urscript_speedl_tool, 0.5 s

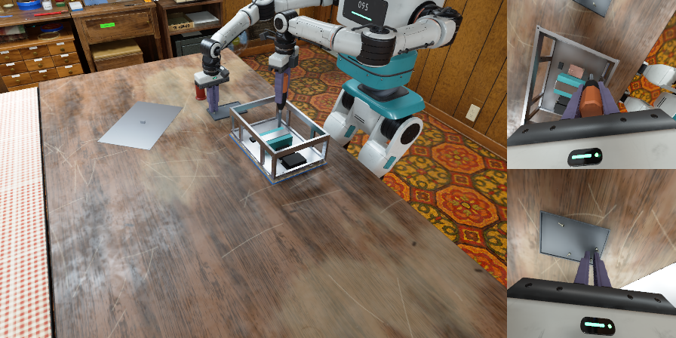R -165 746 1265, -3 100 6, -84 0 -54, 10. L 99 603 1101, -1 100 1, 51 -1 86, 34. Base. Camera 1522, 0 65 76, 100 0 0

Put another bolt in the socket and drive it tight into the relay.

speedl(in_tool([0.000, 0.000, 0.000, 0.00, 0.00, 0.00]), a=5) # right
rq_move(235) # right
speedl(in_tool([0.000, 0.001, 0.008, 0.00, 0.00, 0.00]), a=5) # left
rq_move(208) # left
set_base([0.000, 0.000, 0.000])
